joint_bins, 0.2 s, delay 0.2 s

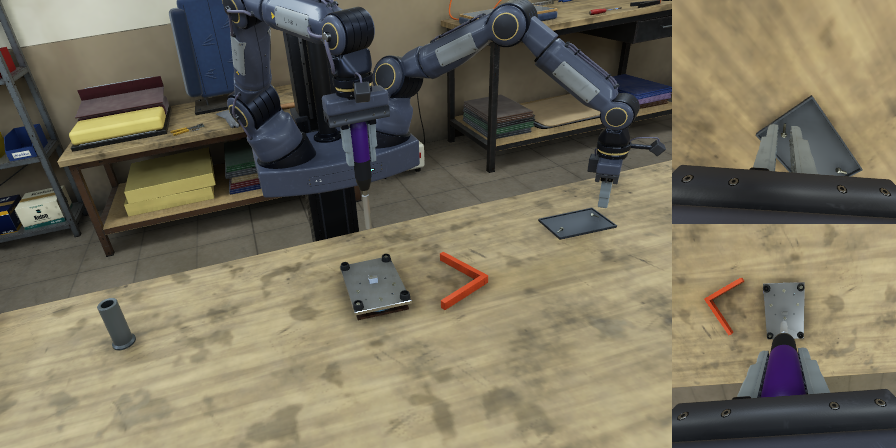R joints -30 44 -9 63 -13 81 25, 549 -42 323, 1 0 -100, 0 -100 0, 32. L joints 32 54 -18 61 -1 53 5, 481 567 51, -1 -1 -100, 72 -69 0, 13. Torso joints 534. Base. Camera 1398 -246 688, -85 14 -50, 23 97 -12

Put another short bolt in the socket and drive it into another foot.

128 128 128 128 128 128 128 0 128 128 128 128 128 128 128 31 128 128 128 128
